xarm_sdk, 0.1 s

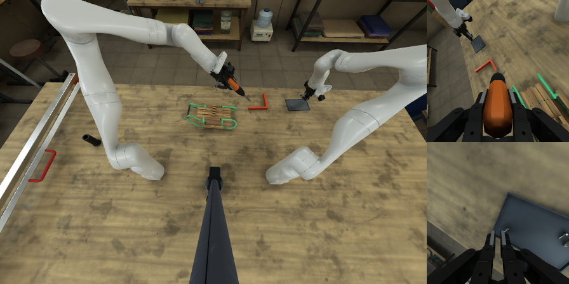R 583 -608 50, 14 -29 -95, -40 86 -32, 8. L 479 -72 252, 2 -69 -73, -84 39 -39, 33. Camera -101 2 803, 41 1 -91, 3 -100 0
right.set_servo_cartesian([582.7, -607.7, 49.7, -161.2, 0.2, -154.7])
right.set_gripper_position(80)
left.set_servo_cartesian([479.2, -72.3, 252.0, -152.1, -34.5, -131.6])
left.set_gripper_position(330)

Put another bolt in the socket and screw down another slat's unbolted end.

right.set_servo_cartesian([584.3, -605.5, 49.0, -166.6, 0.1, -160.2])
right.set_gripper_position(90)
left.set_servo_cartesian([479.5, -72.1, 253.1, -151.9, -34.7, -131.7])
left.set_gripper_position(230)
